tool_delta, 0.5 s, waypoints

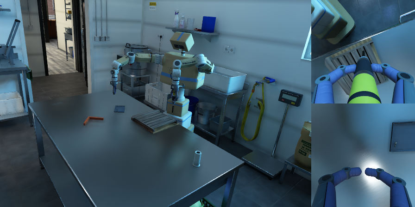R -362 803 2207, 1 100 -1, 0 -1 -100, 6, tips 0 -11 130, 0 11 130. L 202 683 1822, 1 100 -1, 33 -1 -95, 25, tips 0 22 130, 0 -20 131. Base. Camera 894, 3 37 93, 100 -7 0

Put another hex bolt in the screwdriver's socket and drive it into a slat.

R503504498500500500499t500500500i500500501 L502505501502499500485t500480488i500531477 B496493492
